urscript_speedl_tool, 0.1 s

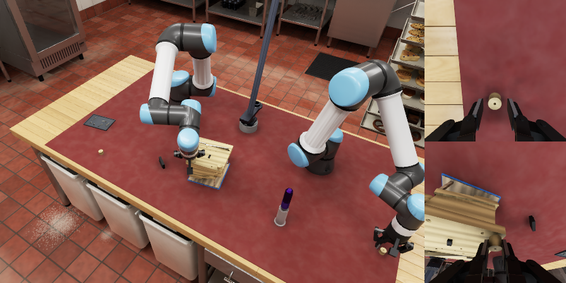R -82 989 923, -3 86 51, -100 0 -7, 22. L 683 1102 565, 1 100 0, -85 1 52, 41. Camera 1143, 1 70 72, 100 -2 0

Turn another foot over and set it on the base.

speedl(in_tool([0.002, 0.001, 0.004, 0.00, 0.00, 0.00]), a=5) # right
rq_move(228) # right
speedl(in_tool([0.000, -0.004, 0.028, 0.00, 0.00, 0.00]), a=5) # left
rq_move(134) # left
